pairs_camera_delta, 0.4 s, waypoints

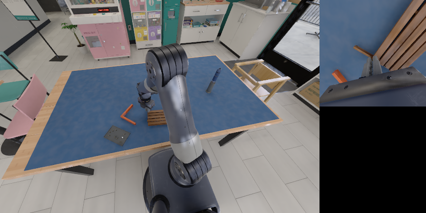R -89 26 790, 1 61 80, 82 45 -35, 6. Base. Camera 687, 0 -60 -80

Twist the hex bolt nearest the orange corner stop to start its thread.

position x=-1 y=+1 z=+1 rotation rx=+0.0 ry=+26.8 rz=+35.8 grip=-3 | base forward=+0 left=+0 turn_left=+0.0
